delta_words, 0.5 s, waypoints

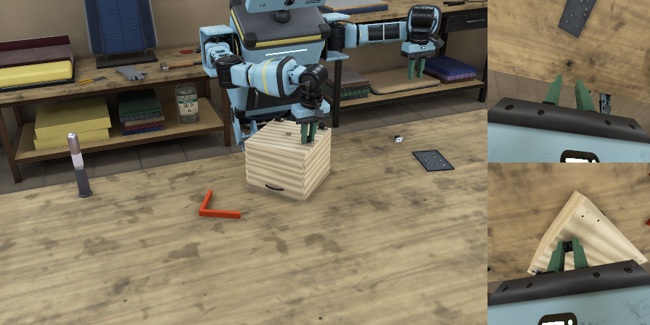R 174 668 1395, -5 99 12, -93 0 -36, 16. L 601 581 1709, 0 100 0, -95 0 -30, 27. Base. Camera 1622, -2 47 88, 100 5 0

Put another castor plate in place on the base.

R left 1 up 15 near 1 close 16 B500500500
